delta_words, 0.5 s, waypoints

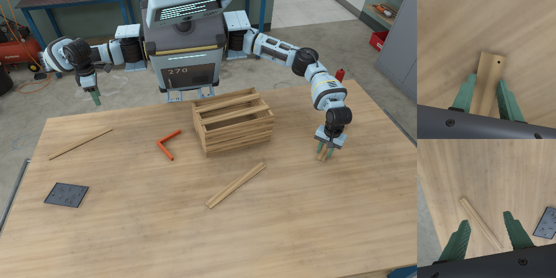R -482 664 875, -1 100 0, 29 1 -96, 52. L 463 915 763, 0 100 0, -79 0 62, 33. Base. Camera 931, -3 73 69, 100 4 0

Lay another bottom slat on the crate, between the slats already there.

R right 0 tipaway 0 L left 47 up 73 away 10 cw 1 close 32 B500500500
